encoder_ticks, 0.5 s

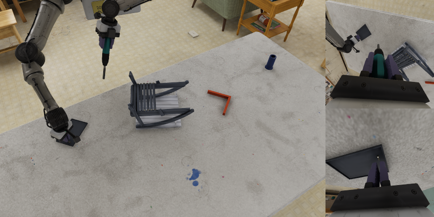R joints 64 35 -87 54 75 -76 151, 608 -364 36, -9 -12 -99, 78 -63 1, 6. L joints 116 13 -107 120 -87 51 -60, 383 -75 360, 14 -34 -93, -20 91 -36, 30. Torso joints 378. Base. Camera 1390 -58 1064, -62 15 -77, 26 97 -2
2775,2441,1061,2662,2897,1188,3768,6,3364,2198,828,3410,1054,2631,1367,30,378,0,0,2048

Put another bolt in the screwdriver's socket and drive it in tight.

2759,2420,1068,2620,2897,1201,3782,8,3365,2199,829,3410,1054,2631,1368,0,378,0,0,2048
